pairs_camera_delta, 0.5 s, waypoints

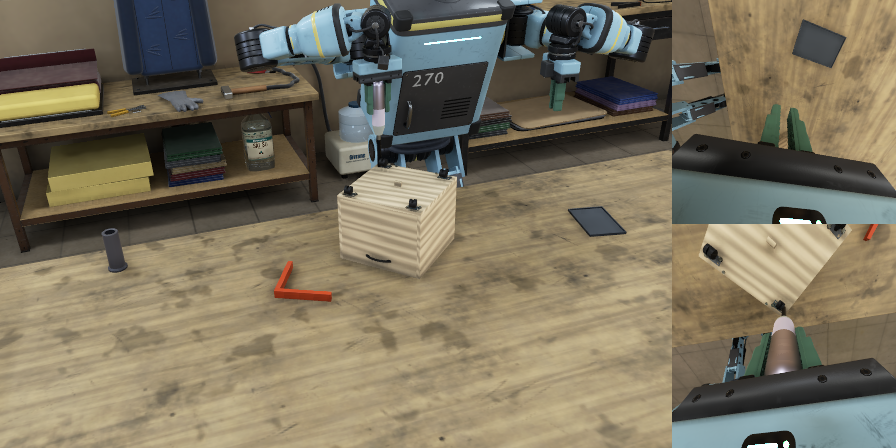R 104 -288 1651, 5 89 46, -94 20 -28, 32. L 558 -302 1690, 4 88 47, 15 46 -87, 12. Base. Camera 1622, -5 -88 -47

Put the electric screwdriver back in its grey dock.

R: position x=+1 y=-4 z=-2 rotation rx=+0.3 ry=-0.1 rz=-0.1 grip=-32 | L: position x=+0 y=+0 z=+0 | base forward=+0 left=+0 turn_left=+0.0
